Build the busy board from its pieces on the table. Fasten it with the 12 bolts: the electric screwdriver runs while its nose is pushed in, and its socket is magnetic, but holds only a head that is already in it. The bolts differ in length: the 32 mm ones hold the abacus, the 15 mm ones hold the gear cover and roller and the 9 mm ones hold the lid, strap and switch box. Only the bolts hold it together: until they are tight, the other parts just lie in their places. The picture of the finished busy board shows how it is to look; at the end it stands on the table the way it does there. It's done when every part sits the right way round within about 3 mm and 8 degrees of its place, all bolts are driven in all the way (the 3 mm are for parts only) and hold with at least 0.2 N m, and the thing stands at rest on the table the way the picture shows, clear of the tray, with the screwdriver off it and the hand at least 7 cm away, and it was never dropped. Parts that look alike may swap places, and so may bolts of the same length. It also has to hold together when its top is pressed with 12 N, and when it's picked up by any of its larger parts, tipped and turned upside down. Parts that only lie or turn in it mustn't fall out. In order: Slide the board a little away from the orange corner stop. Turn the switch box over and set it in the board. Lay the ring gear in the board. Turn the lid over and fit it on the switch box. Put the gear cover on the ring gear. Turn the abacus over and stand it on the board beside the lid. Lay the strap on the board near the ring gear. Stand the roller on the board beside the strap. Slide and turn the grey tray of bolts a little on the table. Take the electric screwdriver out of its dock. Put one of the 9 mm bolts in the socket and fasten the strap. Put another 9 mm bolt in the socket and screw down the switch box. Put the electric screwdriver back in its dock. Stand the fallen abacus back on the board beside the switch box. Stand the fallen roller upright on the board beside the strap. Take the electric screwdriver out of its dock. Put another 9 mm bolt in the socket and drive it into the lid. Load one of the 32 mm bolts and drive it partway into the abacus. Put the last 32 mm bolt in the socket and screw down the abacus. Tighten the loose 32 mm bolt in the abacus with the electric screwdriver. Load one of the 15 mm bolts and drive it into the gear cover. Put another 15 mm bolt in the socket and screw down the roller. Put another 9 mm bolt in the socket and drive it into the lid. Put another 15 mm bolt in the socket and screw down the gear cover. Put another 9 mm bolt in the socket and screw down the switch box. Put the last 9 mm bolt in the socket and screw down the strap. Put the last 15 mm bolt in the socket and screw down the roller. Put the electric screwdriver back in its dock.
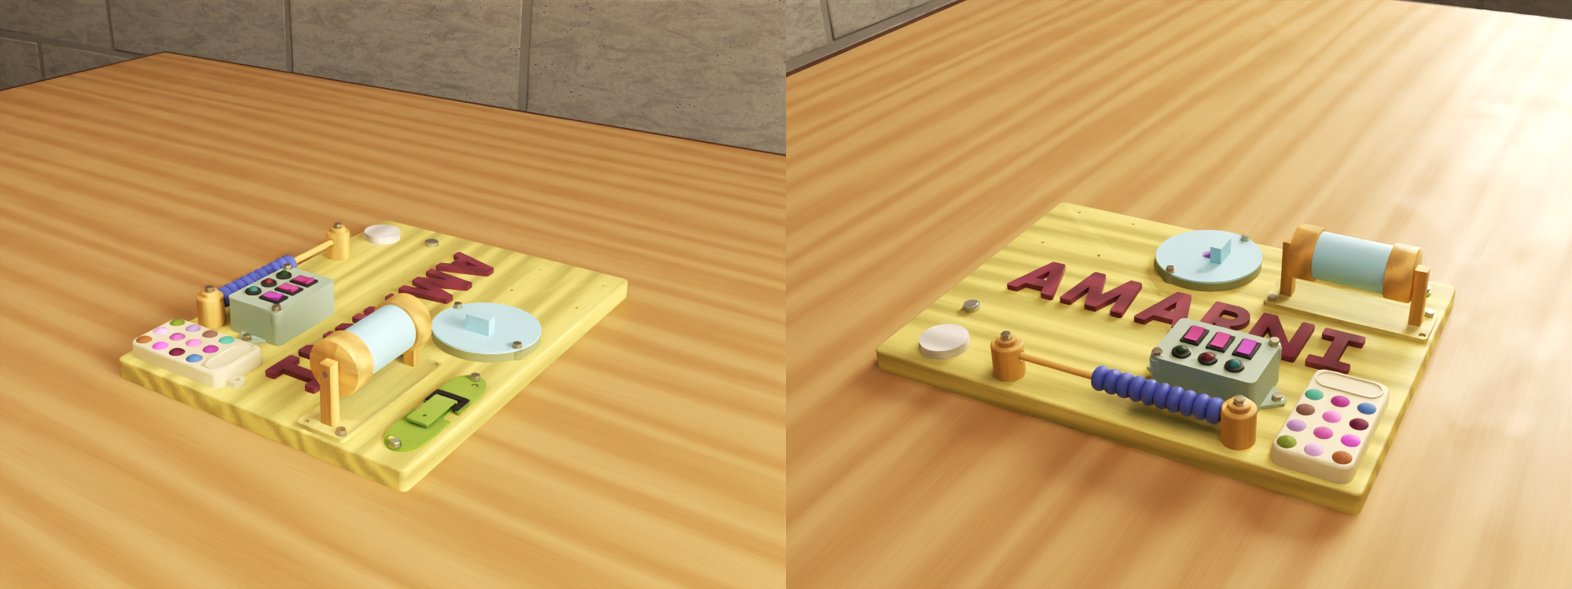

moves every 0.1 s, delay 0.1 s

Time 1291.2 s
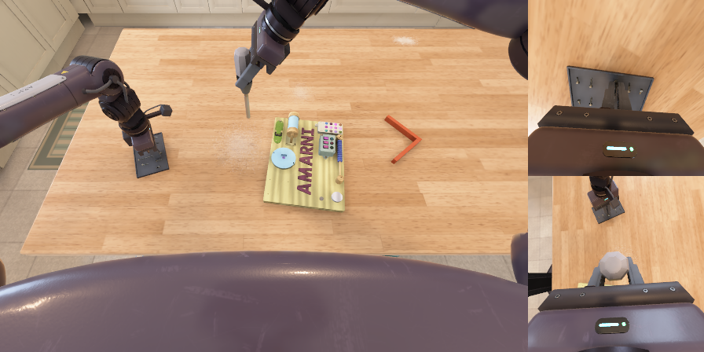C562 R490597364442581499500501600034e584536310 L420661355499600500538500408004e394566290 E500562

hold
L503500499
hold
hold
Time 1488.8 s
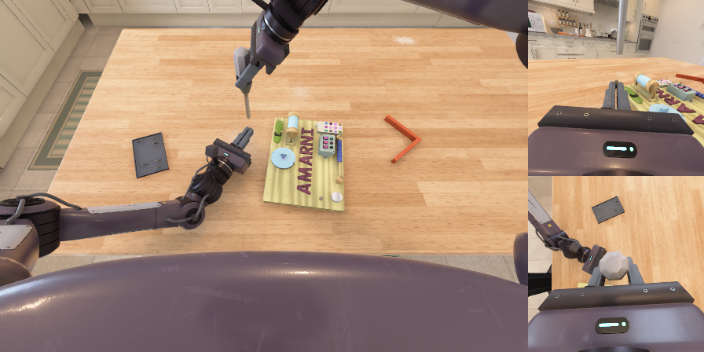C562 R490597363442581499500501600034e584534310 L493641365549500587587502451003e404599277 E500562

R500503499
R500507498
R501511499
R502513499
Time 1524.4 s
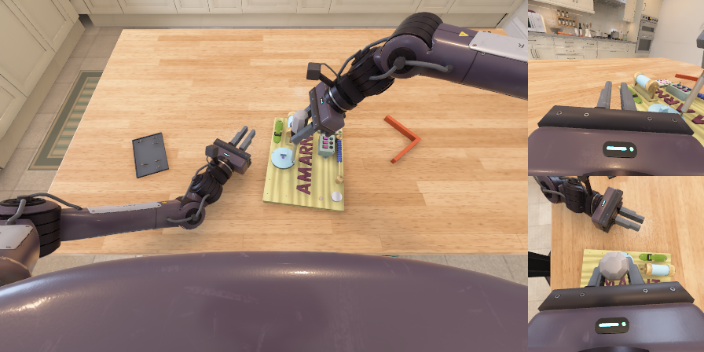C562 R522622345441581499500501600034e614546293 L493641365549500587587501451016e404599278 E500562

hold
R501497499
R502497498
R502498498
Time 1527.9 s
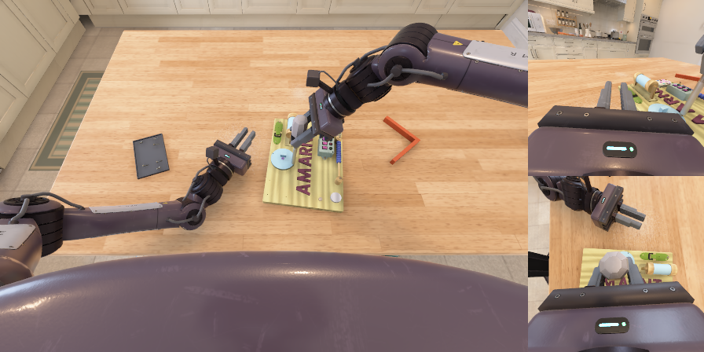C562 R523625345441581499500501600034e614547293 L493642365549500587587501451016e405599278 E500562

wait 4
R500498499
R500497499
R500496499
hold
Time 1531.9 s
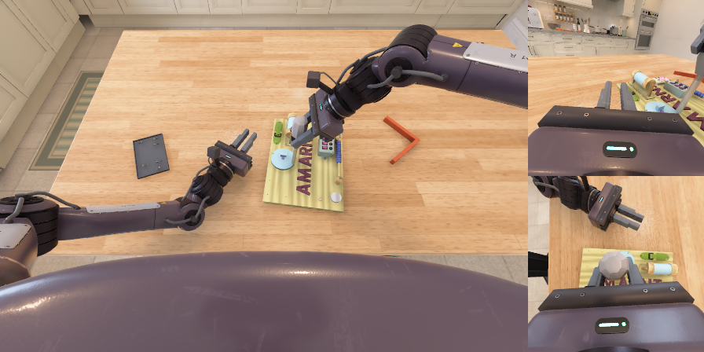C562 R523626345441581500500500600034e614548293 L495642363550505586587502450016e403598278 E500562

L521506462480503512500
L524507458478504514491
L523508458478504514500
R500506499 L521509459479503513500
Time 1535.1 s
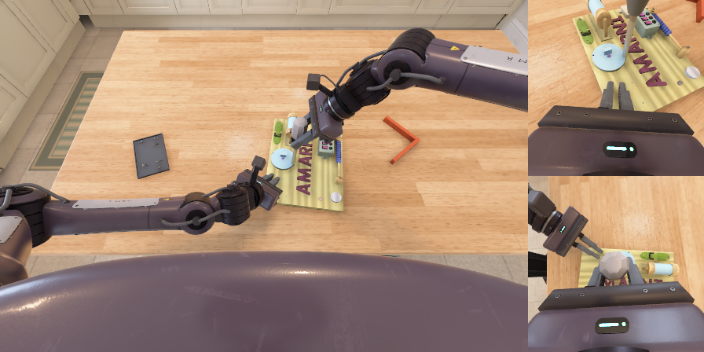C562 R523627345441581500500500600034e614549293 L511655333543565563582501442009e403595281 E500562

hold
hold
R500505498
hold
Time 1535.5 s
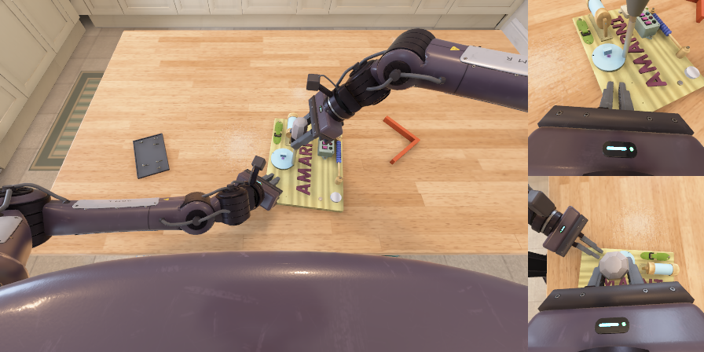C562 R523627345441581500500500600034e614549293 L511655333543565563582501442009e403595281 E500562

R500506497
hold
hold
R500505498
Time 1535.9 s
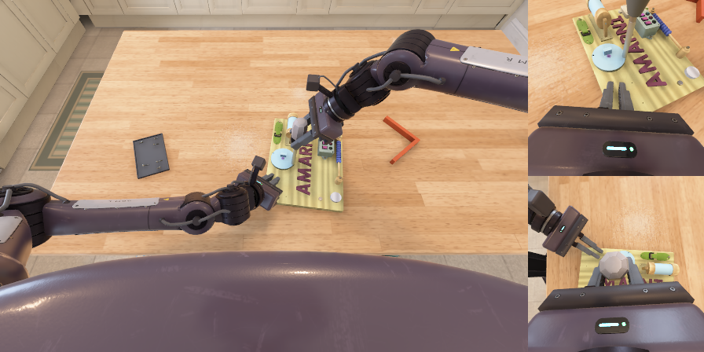C562 R523627345441581500500500600034e614549293 L511655333543565563582501442009e402595281 E500562

hold
hold
R500505498
hold
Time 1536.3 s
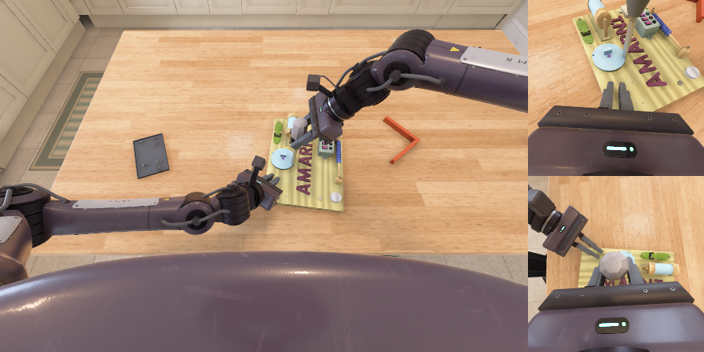C562 R523628345441581500500500600034e614549293 L511655333543565563582501442009e403595281 E500562

R500506498
hold
R500503498
R499500498
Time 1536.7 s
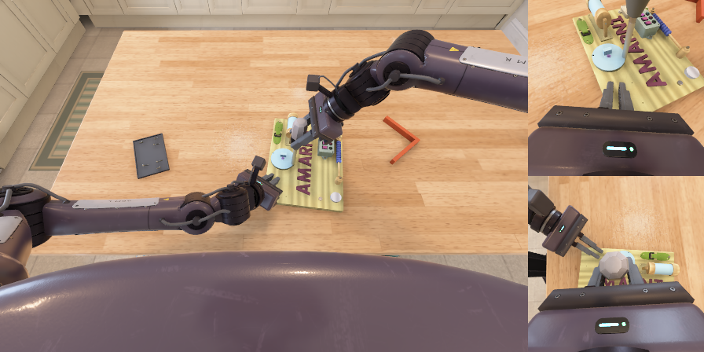C562 R523628345441581500500500600034e614549294 L511655333543565563582501442009e402595281 E500562

R499498499
R499498499
hold
hold
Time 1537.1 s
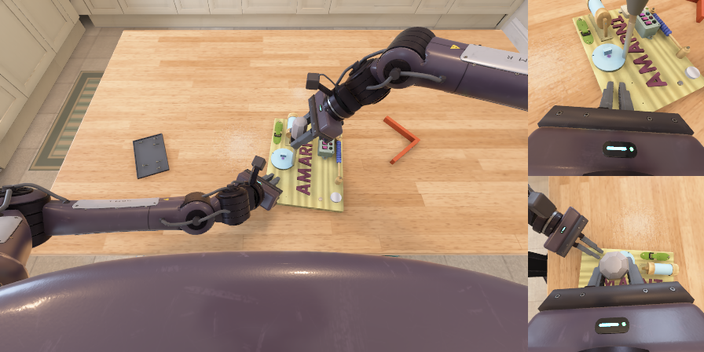C562 R523627345441581499500500600034e614548293 L511655332543565563582501442009e402595281 E500562

hold
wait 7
R499499498 L499501499
L499503499
L500505499
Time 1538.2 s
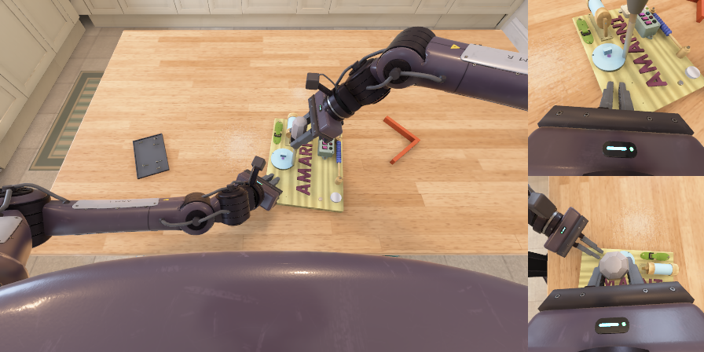C562 R523627345442581500500500600034e614548293 L511655332543565563582501442009e402595280 E500562

R499499499 L500505498
L500504498
L499502498
L499502498
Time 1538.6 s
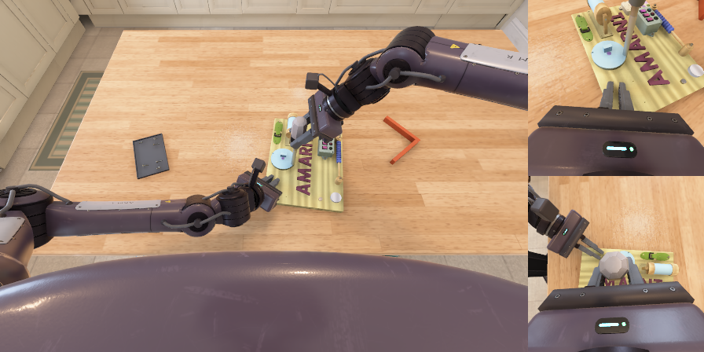C562 R523627345442581500500500600034e613548293 L511657332543565563582501443009e403595280 E500562

L499503499
L499504499
R499498499 L498504498
R499497499
R499493499
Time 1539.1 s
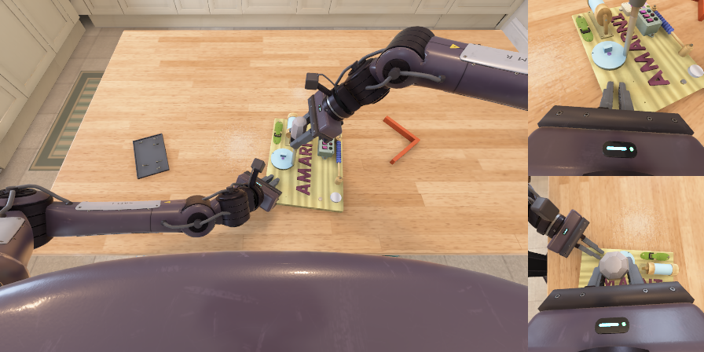C562 R522627345442581500500500600034e613548294 L511657333544564563582501443009e403595280 E500562

R499489499
R500487499
R501490500
R501492500
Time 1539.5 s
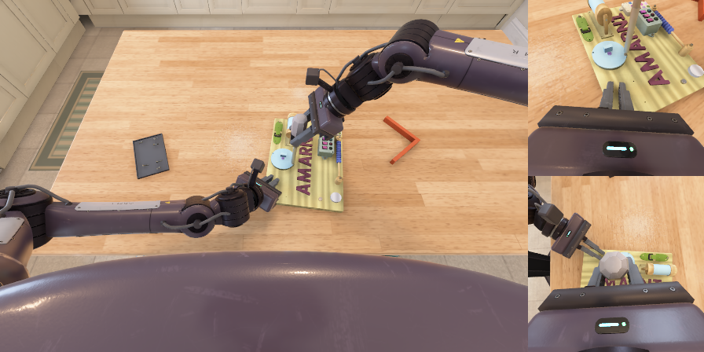C562 R522624345442581499500501600034e614547293 L511657332544564563582501443009e403595280 E500562

hold
hold
hold
hold
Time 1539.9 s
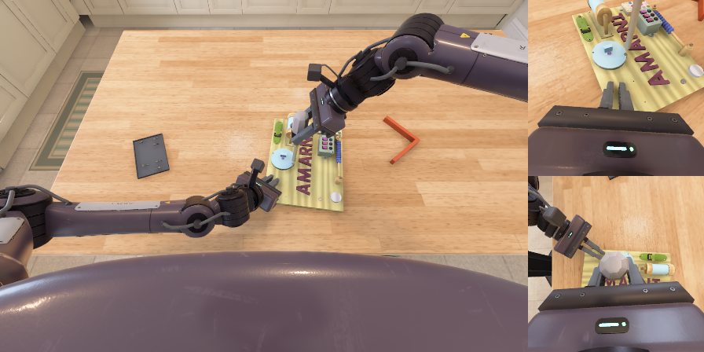C562 R523622345442581499500501600034e614547293 L511657332544564563582501443009e403595280 E500562

hold
hold
hold
hold
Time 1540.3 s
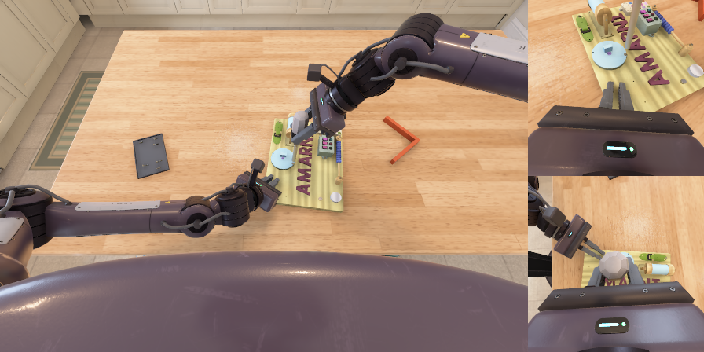C562 R523622345442581499500501600034e614547293 L511657332544564563582501443009e403595280 E500562

hold
hold
hold
hold
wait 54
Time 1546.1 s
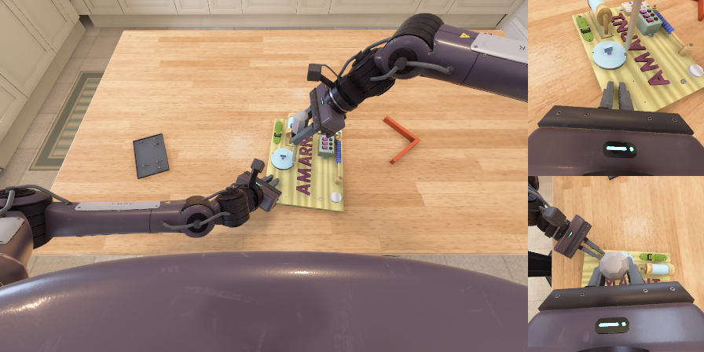C562 R523622345442581499500501600034e614547293 L511657332544564563582501443009e403595280 E500562

hold
hold
hold
hold
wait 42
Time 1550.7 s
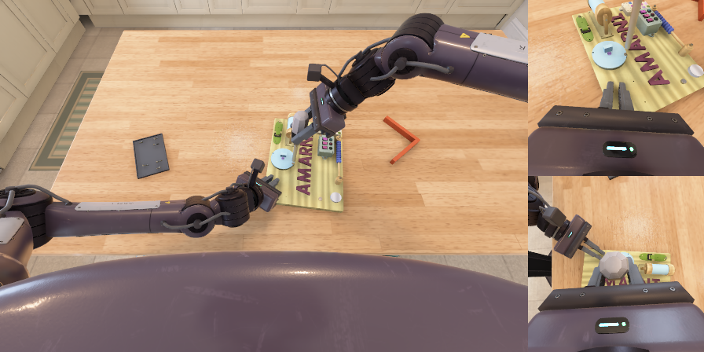C562 R523622345442581499500501600034e614547293 L511657332544564563582501443009e403595280 E500562

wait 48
R499497499 L499503498
R500495499 L500502499
R500490499 L500499499
R500485499 L500495498
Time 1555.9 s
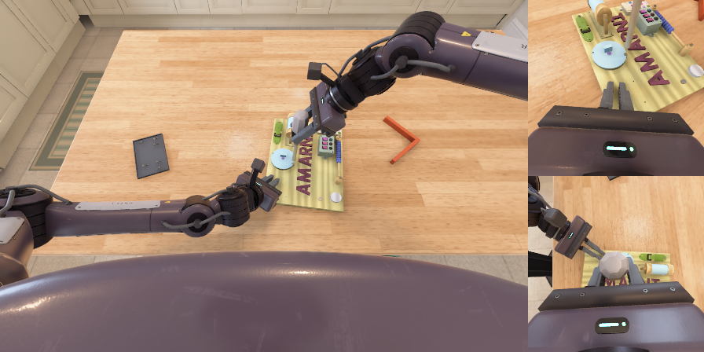C562 R523621345442581499500501600034e614546293 L511657332543564563582501443009e403595280 E500562

R497482500 L499488499499500500500
R494481502 L498484500499499499500
R489482505e490490508 L490485503495496497500
R484484508 L482487506491491494500e487491494
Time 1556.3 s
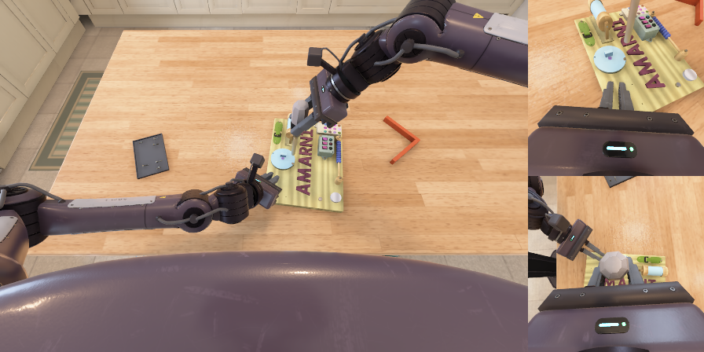C562 R521613346441581499500501600034e613544293 L510652332543565562582499443009e401594280 E500562

R479486511 L471492510486486492500
R477488512 L464497513481481490500
R476489512 L458502513478477489500
R476487512 L455503514478475490500
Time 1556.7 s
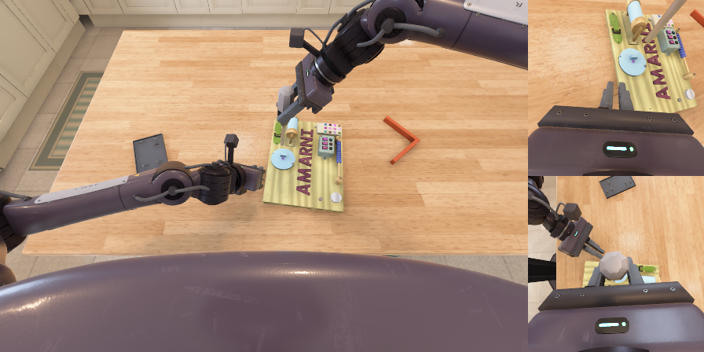C562 R512609351442581499500501600034e607540298 L497650338538574555592477468009e395591276 E500562

R476486512 L455504514479474490500
R476487513 L456504515479473491500
R476487514 L457505516480473492500
R477487514 L457505517481472493500
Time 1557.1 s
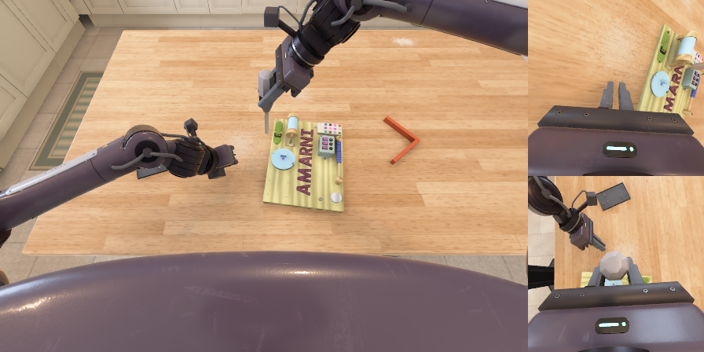C562 R501603357442581499500501600034e597538305 L477652344530585544590460515009e392588273 E500562

R478487512 L457503516481470495500
R480489510 L457502515482470496500
R486491508 L458502515483470497500
R491494505 L458503516484469498500
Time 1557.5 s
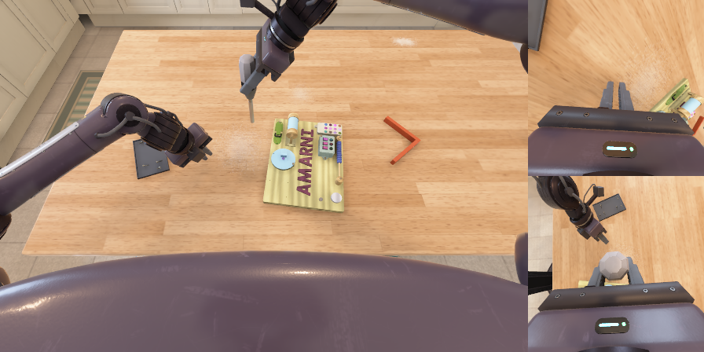C562 R492599362442581499500501600034e587536309 L458654351521593530569464562009e392586275 E500562

R496496502 L459503517485468499500e510493520
L459502516486468500500e508484524
L458502515487468501500e508479526
L456502514487468503500e511477526
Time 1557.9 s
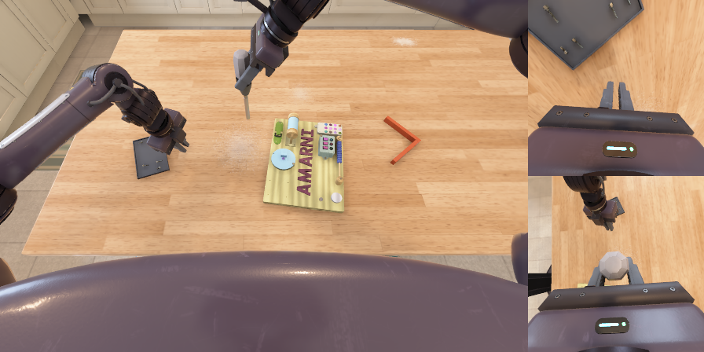C562 R490598364442581499500501600034e584535310 L439655358512598516530481594009e395582282 E500562

L459501513489470504500e514478527
L465500512491473504500e517479526
L473500510493478504500e517483523
L482499507496485503500
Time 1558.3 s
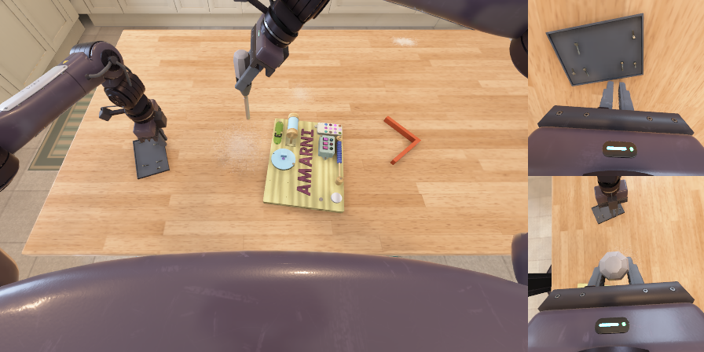C562 R490598364442581499500501600034e584535310 L422656364503600503487498599009e399572292 E500562

L490499502498492502500
hold
hold
hold
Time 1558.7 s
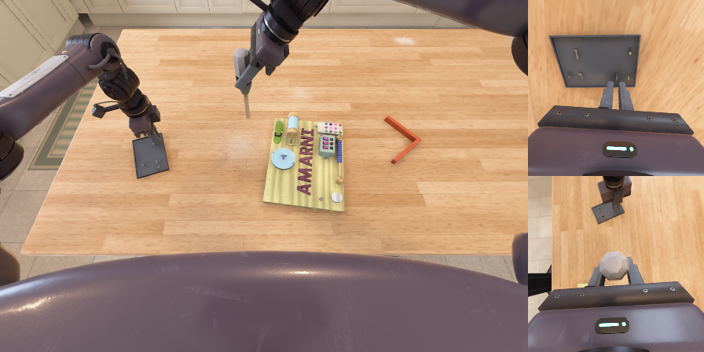C562 R490597363442581499500501600034e584535310 L418656365500600500477500597009e402569296 E500562

L501499499
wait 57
L501500499
L500501499
L499503498
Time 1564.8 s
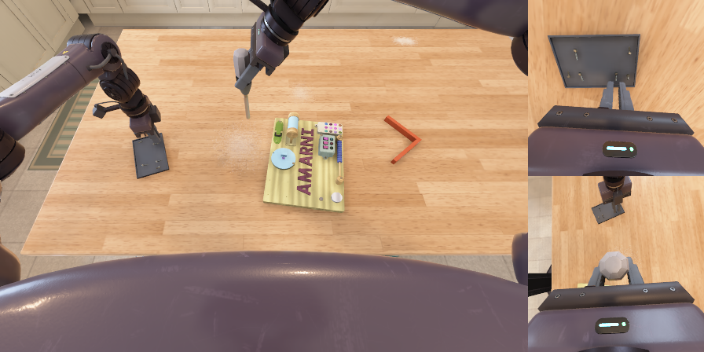C562 R490597363442581499500501600034e584535310 L418656366500600500477500597009e402569296 E500562

L498504497
L498505497
L499506498
L500506498
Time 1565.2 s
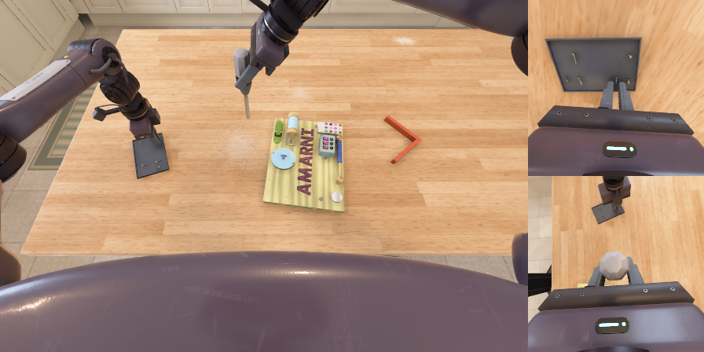C562 R490597363442581499500501600034e584535310 L417659365500600500477500597009e402570296 E500562

L500504498
L500503498
L501502498
L501502498500500500503
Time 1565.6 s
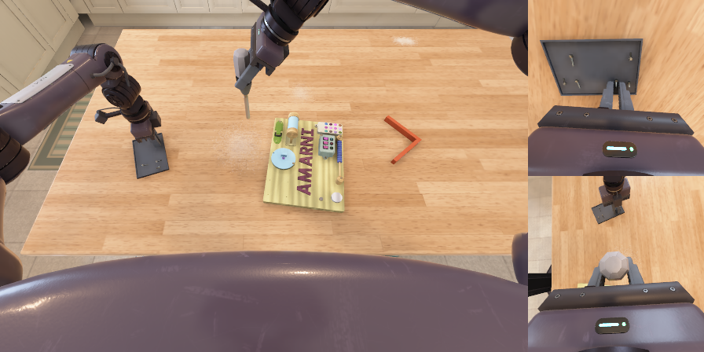C562 R490597363442581499500501600034e584535310 L417661365500600500477500597009e403571296 E500562

L501501498500500500503
L501501498500500500503
L501501498500500500503
L501501498500500500495
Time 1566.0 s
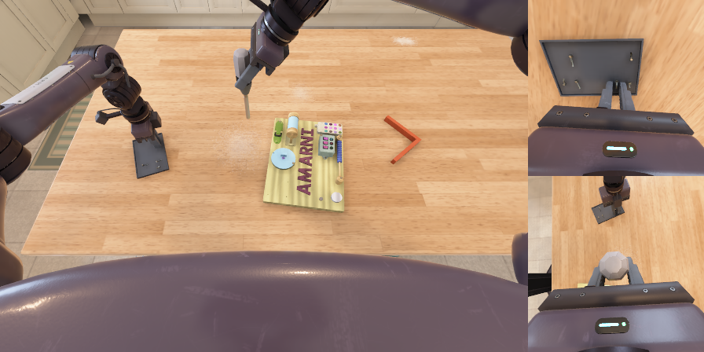C562 R490597364442581499500501600034e584535310 L417661365501600500477500597012e403571296 E500562

hold
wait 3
L500501499
hold
L499501498
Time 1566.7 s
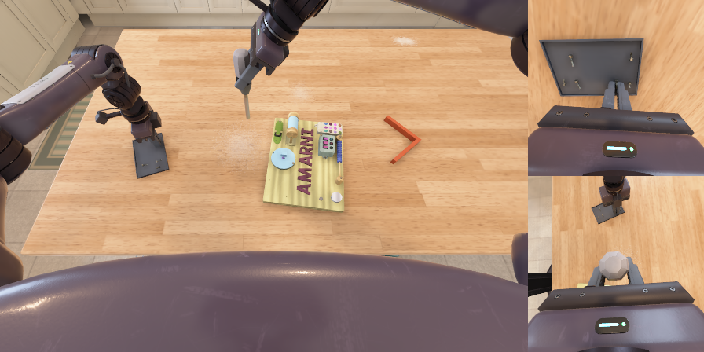C562 R490597364442581499500501600034e584535310 L417661365501600500477500597004e403571296 E500562

L498501498
L497501498
L497501498500500500495
hold
hold
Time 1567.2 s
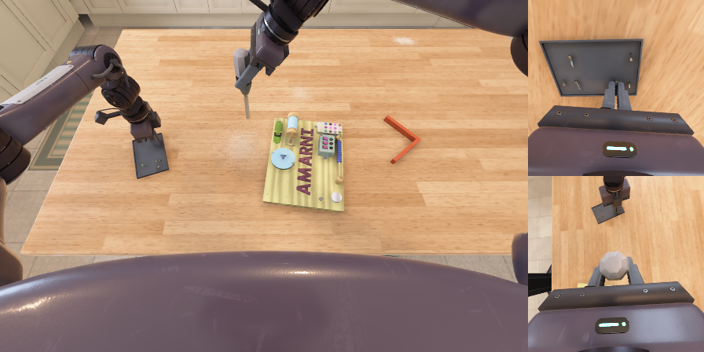C562 R490597364442581499500501600034e583535310 L416661365501600500477500597004e403571296 E500562

hold
hold
hold
hold
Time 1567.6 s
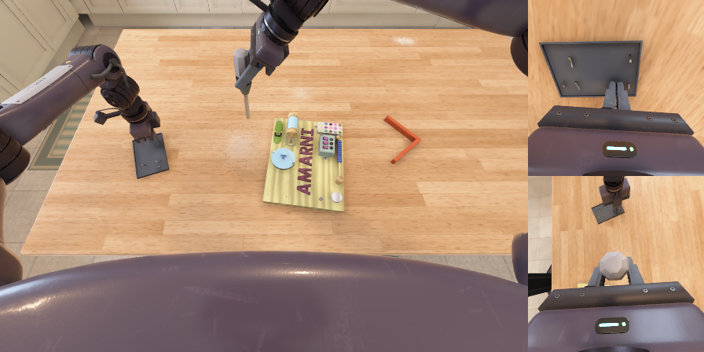C562 R490597364442581499500501600034e584535310 L416661365501600500477500597002e403571296 E500562

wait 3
L500500498
L500499498
L500495498
L501490498
L503485498501502500500
L507484498503505499500
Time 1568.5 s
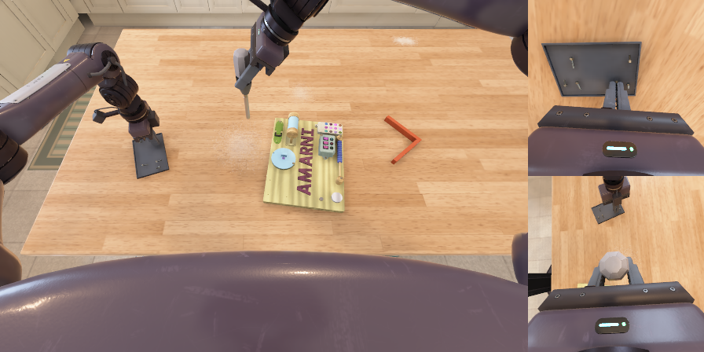C562 R490597363442581499500501600034e584535310 L416660365501600500477500597002e402570295 E500562

L513485499507511497500
L521488499511518496500
L527491498515523495500
L532494499519526495500
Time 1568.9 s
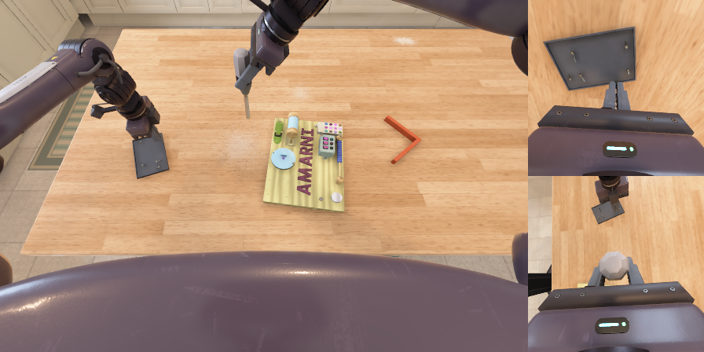C562 R490597363442581499500501600034e584535310 L421654365505599509494491599002e396569290 E500562

L535495499521528496500e481499475
L536495499523529498500
L536495499524528500500
L536495498525527502500
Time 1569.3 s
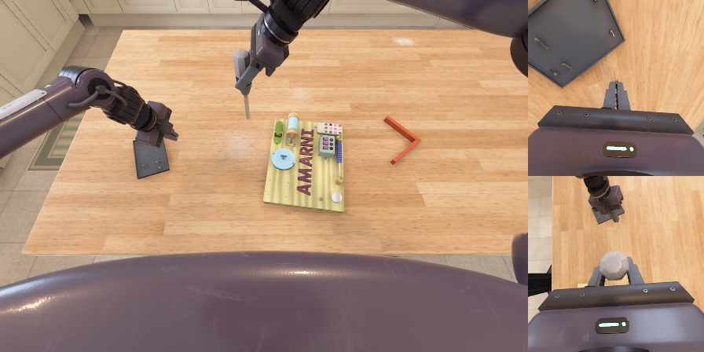C562 R490598364442581499500501600034e584535310 L435653366519592534532462587002e387570279 E500562

L536495498526525504500
L535495499527524505500
L535495498528523507500
L535493498529521509500
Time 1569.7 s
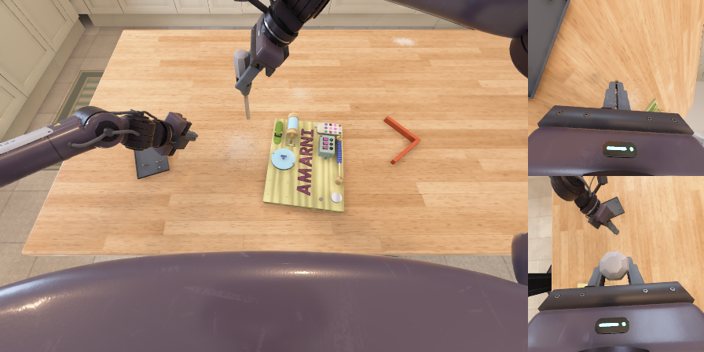C562 R490598364442581499500501600034e584535310 L451651366532576556562438548002e383571271 E500562

L534493497530519510500
L534495496530517511500
L533495496531515512500
L533494497532513513500e517523511
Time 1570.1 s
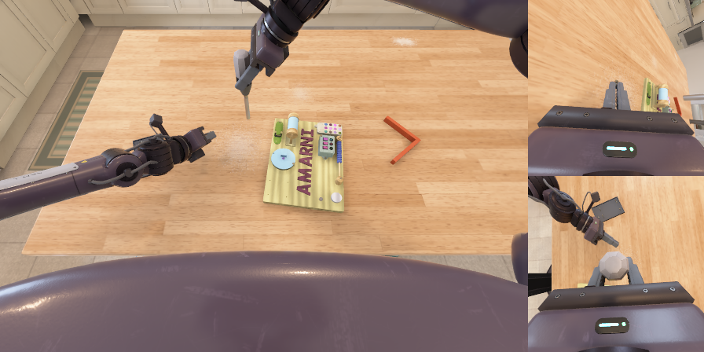C562 R490598364442581499500501600034e584535310 L466648365542553574579439499002e384577270 E500562

L533494498532511514500
L534493497532509515500
L533493496531507515500
L530492495529504514500
